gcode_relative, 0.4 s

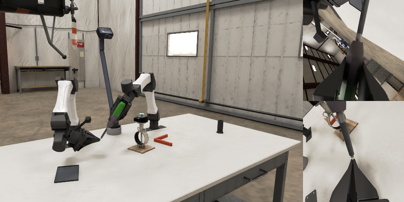R 325 -276 100, 13 85 -52, 88 -34 -33, 1. L 383 -225 206, 54 -77 -34, 57 63 -53, 30. Camera 1438 -815 511, -77 61 -17, 62 79 2

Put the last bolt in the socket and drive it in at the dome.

T1 G91 G1 X1.3 Y0.3 Z1.5 A-0.3 B-0.5 C0.3 S0.0
T2 G91 G1 X0.0 Y0.3 Z-0.4 A0.0 B0.0 C0.0 S20.3
